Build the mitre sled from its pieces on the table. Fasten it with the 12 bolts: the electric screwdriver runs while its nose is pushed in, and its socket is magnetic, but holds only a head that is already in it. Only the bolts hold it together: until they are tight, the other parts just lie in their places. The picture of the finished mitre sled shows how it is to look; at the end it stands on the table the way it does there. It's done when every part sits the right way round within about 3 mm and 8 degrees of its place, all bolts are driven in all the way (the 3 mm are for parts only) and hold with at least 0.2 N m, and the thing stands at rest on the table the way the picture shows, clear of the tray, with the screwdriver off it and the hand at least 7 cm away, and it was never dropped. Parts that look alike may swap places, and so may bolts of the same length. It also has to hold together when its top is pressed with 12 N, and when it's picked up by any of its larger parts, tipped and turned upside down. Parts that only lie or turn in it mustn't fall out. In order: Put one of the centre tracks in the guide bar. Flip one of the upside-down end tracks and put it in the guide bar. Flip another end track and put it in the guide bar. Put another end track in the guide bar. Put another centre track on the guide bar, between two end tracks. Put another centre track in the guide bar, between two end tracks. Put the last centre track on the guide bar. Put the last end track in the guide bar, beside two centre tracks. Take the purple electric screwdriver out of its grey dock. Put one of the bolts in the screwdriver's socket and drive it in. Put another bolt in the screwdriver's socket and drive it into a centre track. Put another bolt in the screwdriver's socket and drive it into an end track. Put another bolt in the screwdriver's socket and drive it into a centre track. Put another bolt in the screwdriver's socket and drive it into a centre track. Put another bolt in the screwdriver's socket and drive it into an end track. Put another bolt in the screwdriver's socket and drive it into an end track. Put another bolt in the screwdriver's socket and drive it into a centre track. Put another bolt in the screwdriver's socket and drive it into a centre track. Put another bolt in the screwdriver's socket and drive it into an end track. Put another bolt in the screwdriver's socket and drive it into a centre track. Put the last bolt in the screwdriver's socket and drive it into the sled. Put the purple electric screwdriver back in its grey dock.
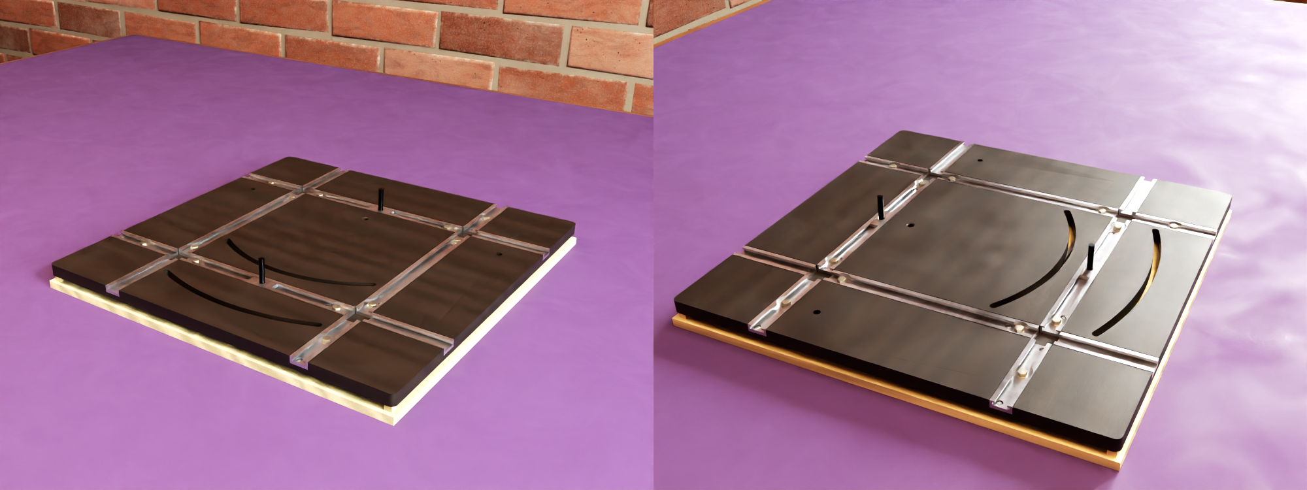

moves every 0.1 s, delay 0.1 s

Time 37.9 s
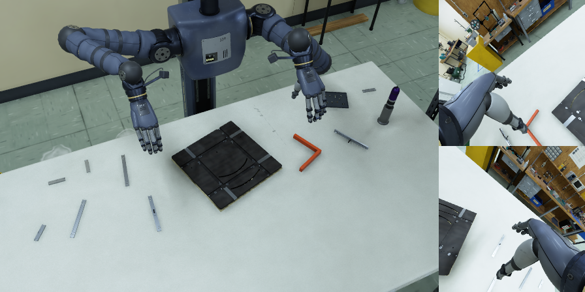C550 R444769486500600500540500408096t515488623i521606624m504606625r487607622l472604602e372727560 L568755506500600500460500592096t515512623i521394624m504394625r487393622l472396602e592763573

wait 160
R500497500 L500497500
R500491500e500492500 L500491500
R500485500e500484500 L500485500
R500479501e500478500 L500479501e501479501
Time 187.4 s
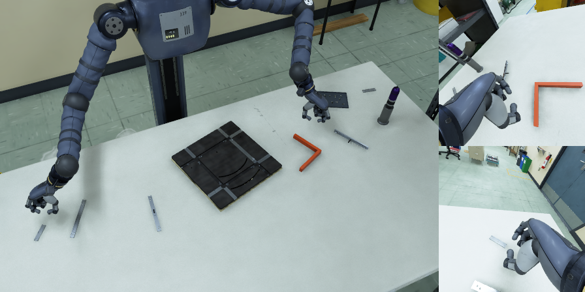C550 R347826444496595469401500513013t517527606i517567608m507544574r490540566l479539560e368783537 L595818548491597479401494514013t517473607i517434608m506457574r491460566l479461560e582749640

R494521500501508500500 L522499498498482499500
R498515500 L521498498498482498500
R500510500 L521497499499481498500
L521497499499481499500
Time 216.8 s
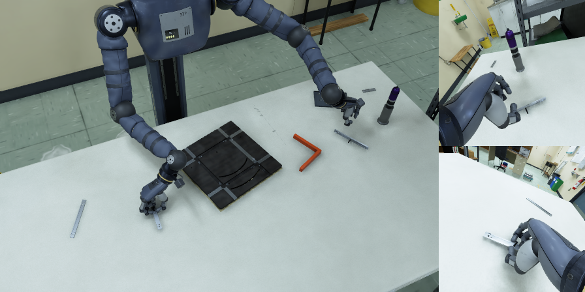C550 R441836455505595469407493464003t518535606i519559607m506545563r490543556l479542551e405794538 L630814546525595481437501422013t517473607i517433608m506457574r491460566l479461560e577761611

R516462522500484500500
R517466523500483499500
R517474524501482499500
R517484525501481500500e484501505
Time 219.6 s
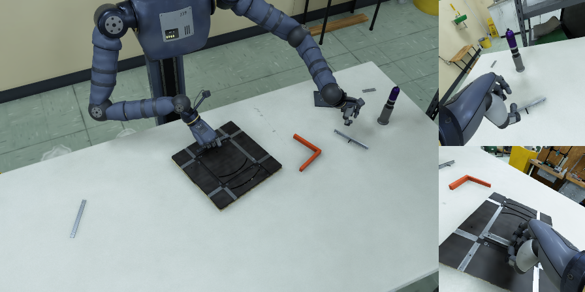C550 R494831529524595519563500422003t518535606i519559607m506545563r490543556l479542551e386794543 L630814546525595481437501422013t517473607i517433608m506457574r491460566l479461560e577761611

R500508500
R499503499
hold
hold
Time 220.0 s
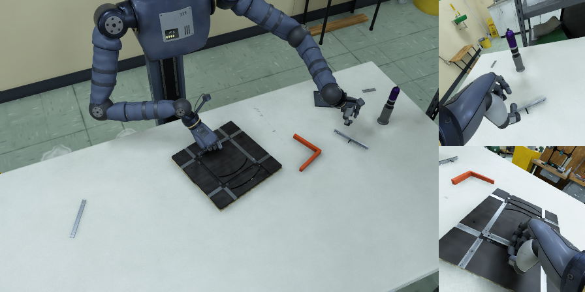C550 R495834529524595519564500423003t518535606i519559607m506545563r490543556l479542551e386795543 L630814546525595481437501422013t517473607i517433608m506457574r491460566l479461560e577761611

hold
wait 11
R500500500501500500500
R499501501502500500500
R497503501503500501500
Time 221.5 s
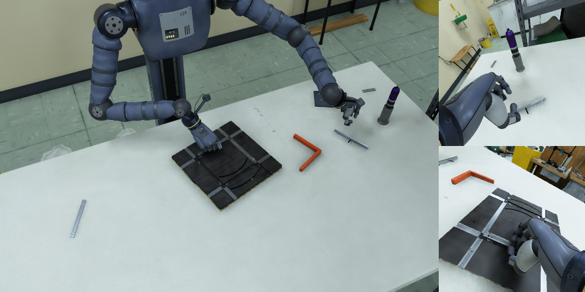C550 R494834529524595521564501423003t518535606i519559607m506545563r490543556l479542551e386795543 L630814546525595481437501422013t517473607i517433608m506457574r491460566l479461560e577761611

R496504501504500502500
R497504501504500501500
R498504501503500501500
R498504500
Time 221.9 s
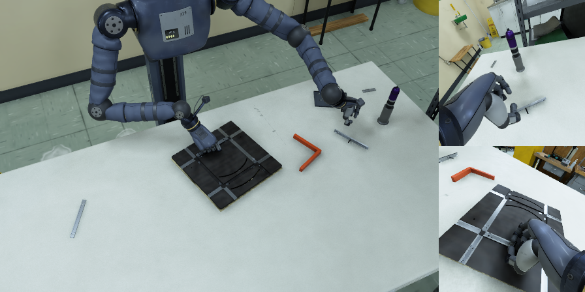C550 R493836530522594526563506423003t518535606i519559607m506545563r490543556l479542551e386794543 L630814546525595481437501422013t517473607i517433608m506457574r491460566l479461560e577761611

R500502500t501507497
R501501499
R501501499t500506498
R501501498500500499500
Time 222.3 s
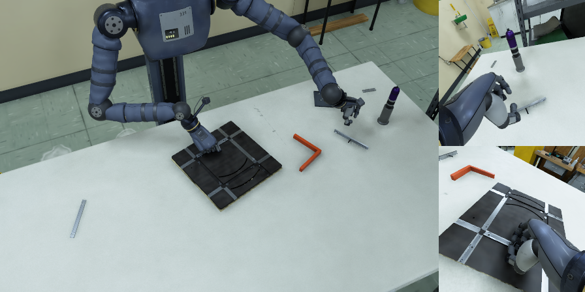C550 R493837530522594526564507423001t519536606i519558607m506545563r490543555l479542551e386794542 L630814546525595481437501422013t517473607i517433608m506457574r491460566l479461560e577761611

R502501498
R501501498499500499500t500505497
R501501498498500499500i500496499
R501501498497500498500t500506497
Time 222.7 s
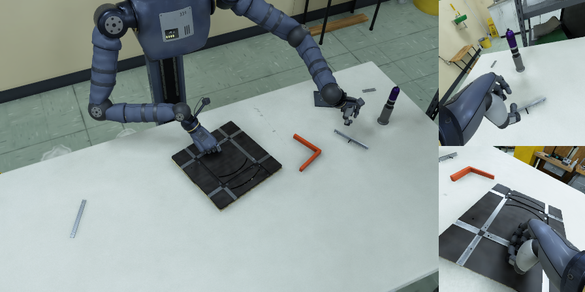C550 R494837529523594525564505423000t518536606i519555605m506545563r490543556l479542551e386794543 L630814546525595481437501422013t517473607i517433608m507457574r491460566l479461560e577761611

R501501499496500497500i500498500
R500501499497500497500t500507497i500498500
R500502499498500498500
R499502499t500505498i500500501m500500501r500500501
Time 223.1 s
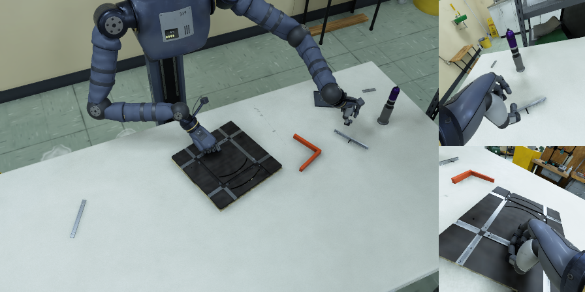C550 R494837529527594521564499423000t518537606i519552605m506545563r490543555l479542551e384795545 L630814546525595481437501422013t517473607i517433608m506457574r491460566l479461560e577761611

R499501499499500500500t500499500i499505501m500499505r500499505l500498504
Rt500493502i499510502m500498508l500498507
Rt500492503i499511502m500500506r500497507l500499506
Rt500492503i499507502m500500506r500498507l500499505
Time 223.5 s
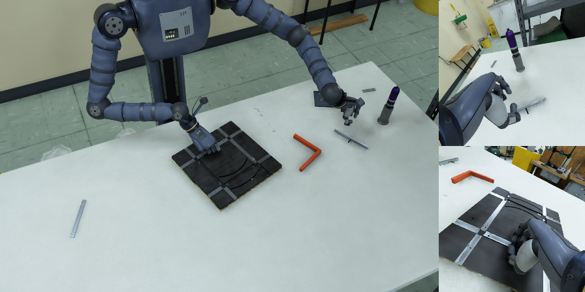C550 R494837529527594520564498423004t518533606i518561607m506543569r490541561l479540557e384795545 L630814546525595481437501422013t517473607i517433608m507457574r491460566l479461560e577761611

Rt499494502i499503501m500500505r500499505
Rt499497500
hold
Rt499500500
R499502501
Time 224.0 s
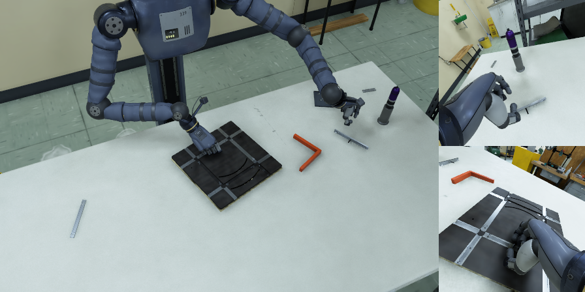C550 R494837529527594520564498423010t518529606i518564608m506543574r490540566l479539560e384795545 L630814546525595481437501422013t517473607i517433608m507457574r491460566l479461560e577761611

R499503501
R500503500501500501500
R500503500
hold
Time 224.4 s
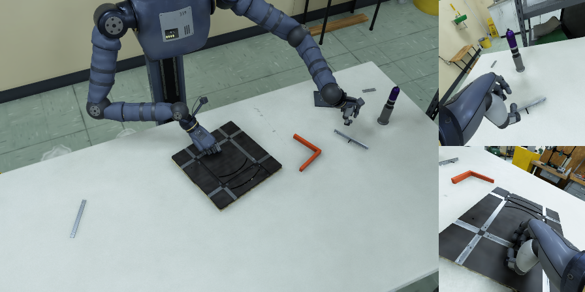C550 R493837529526594521564499423009t518529606i518564607m506543574r490540566l479539560e384795544 L630814546525595481437501422013t517473607i517433608m507457574r491460566l479461560e577761611

hold
Rt500500501
hold
hold
